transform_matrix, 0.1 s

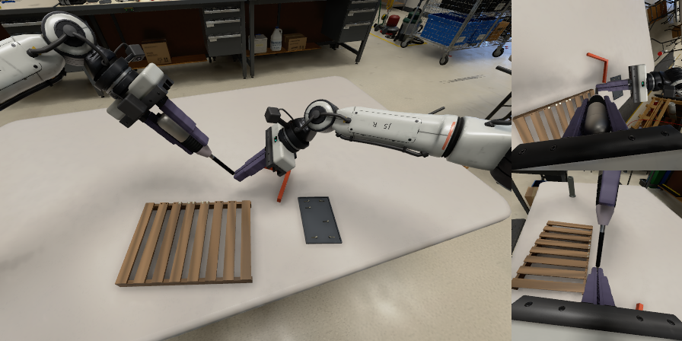R 515 53 116, -1 70 -72, 100 0 0, 2. L 512 149 228, 0 -59 -81, 0 -81 59, 36. Base. Head 1 48. Camera 149 2 543, 67 2 -74, 2 -100 0
right matrix: 0.000 1.000 -0.005 0.515 0.717 0.004 0.697 0.053 0.698 -0.003 -0.717 0.116; gripper: 0.002
left matrix: 1.000 -0.001 -0.001 0.512 -0.002 -0.809 -0.588 0.149 0.000 0.588 -0.809 0.228; gripper: 0.036
base: 0.000 0.000 0.000
head: 0.023 0.838

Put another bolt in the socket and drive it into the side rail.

right matrix: 0.000 1.000 -0.004 0.515 0.714 0.003 0.700 0.054 0.700 -0.003 -0.714 0.116; gripper: 0.000
left matrix: 1.000 -0.002 -0.001 0.511 -0.002 -0.808 -0.589 0.149 0.001 0.589 -0.808 0.228; gripper: 0.026
